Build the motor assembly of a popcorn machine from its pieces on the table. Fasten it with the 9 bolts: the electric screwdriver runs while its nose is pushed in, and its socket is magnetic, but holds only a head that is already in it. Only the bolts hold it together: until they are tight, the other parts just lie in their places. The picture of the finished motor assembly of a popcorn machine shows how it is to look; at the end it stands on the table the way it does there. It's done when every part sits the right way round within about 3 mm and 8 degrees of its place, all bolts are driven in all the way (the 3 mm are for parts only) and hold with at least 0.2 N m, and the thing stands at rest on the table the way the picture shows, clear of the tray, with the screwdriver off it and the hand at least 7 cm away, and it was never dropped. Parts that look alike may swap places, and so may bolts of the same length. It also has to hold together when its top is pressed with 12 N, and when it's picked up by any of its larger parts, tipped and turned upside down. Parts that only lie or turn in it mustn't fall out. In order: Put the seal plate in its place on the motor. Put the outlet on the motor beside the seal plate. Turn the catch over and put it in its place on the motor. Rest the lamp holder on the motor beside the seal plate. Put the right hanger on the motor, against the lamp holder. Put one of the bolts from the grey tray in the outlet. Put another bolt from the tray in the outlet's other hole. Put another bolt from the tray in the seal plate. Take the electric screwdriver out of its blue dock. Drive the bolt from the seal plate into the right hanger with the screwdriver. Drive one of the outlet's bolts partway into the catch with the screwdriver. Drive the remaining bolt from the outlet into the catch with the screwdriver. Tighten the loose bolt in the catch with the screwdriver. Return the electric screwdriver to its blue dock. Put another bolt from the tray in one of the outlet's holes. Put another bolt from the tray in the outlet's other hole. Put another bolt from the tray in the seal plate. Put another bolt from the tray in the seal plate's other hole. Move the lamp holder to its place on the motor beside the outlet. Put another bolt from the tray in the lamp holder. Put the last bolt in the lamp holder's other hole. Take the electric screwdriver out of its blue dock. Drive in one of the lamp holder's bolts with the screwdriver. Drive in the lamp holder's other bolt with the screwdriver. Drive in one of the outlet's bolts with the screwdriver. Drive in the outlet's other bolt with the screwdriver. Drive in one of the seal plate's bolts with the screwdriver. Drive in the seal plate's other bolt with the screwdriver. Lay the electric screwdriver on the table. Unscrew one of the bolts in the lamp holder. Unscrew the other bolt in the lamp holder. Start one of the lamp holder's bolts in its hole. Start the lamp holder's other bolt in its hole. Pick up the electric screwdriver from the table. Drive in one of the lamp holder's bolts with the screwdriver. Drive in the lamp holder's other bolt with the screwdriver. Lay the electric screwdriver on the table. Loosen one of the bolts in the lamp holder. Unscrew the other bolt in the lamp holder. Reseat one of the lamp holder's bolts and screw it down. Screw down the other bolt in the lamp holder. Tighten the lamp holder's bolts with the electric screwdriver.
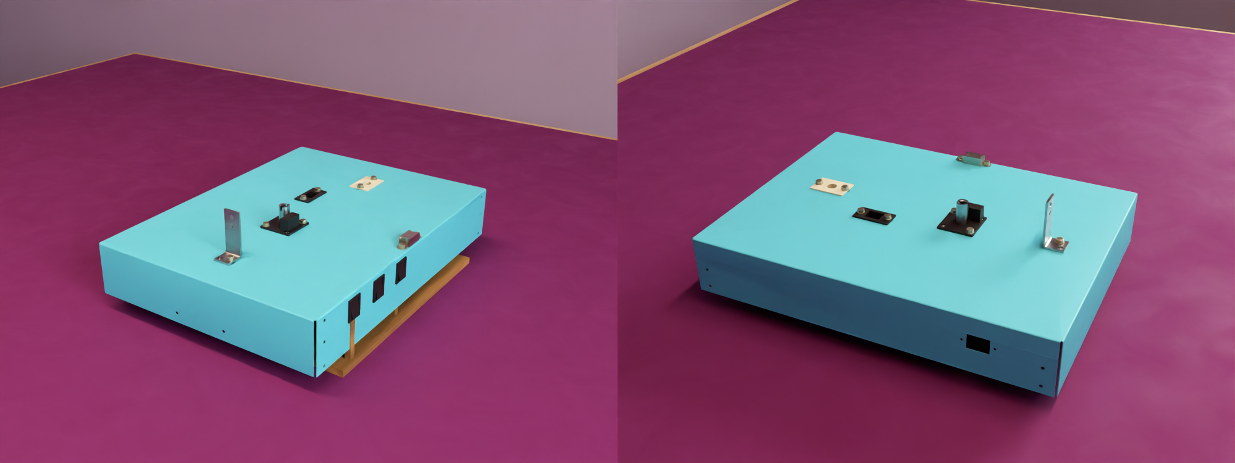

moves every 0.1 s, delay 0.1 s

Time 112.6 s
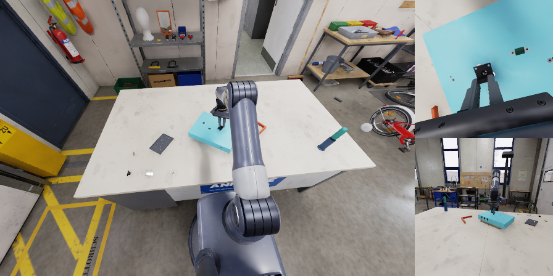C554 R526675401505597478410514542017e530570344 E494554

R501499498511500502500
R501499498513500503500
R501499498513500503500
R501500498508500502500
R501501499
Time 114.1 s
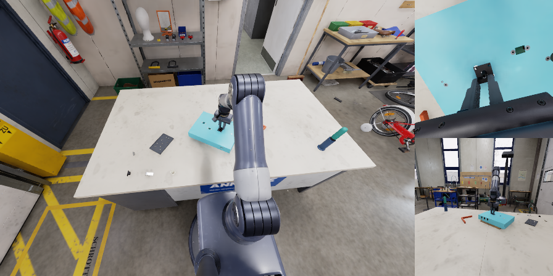C554 R526679401499600500410499544017e532562340 E494554

R501501499
hold
R501501499
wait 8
R501501499500499500515
R501501499500499500511
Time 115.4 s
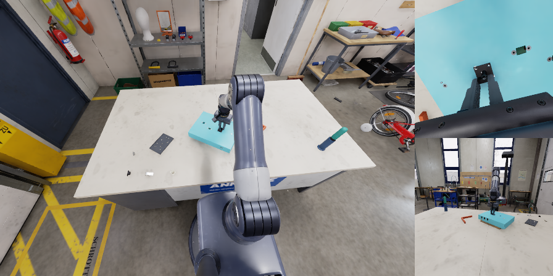C555 R524682398499600500411500545017e528565337 E494554

hold
hold
R500499500
hold
hold
hold
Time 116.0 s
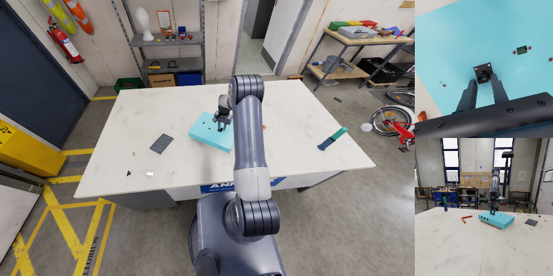C555 R524683398500600500410500544028e528565337 E494554

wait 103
R500493498
R500483498
R492479493501502499505
R477485485501505498500
R464491479502508498500
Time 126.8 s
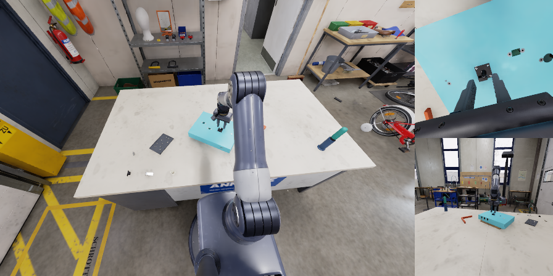C554 R523674399500600501411500545033e531559337 E494554

R460496475502509498500
R459497473502510497507
R458496471502511497500
R458495471502512497504
R457496472502512497500
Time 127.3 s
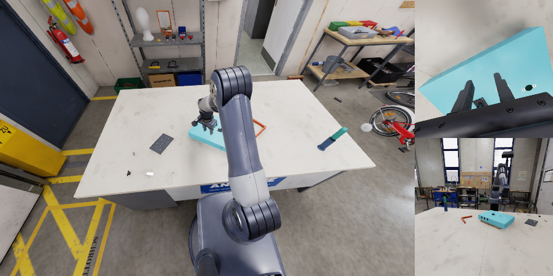C555 R496674381508600504424503564044e511553324 E494554

R457497472502512497504
R459498473502513497500
R459499473502513497500
R457500472502513497500
R456501473503513497500
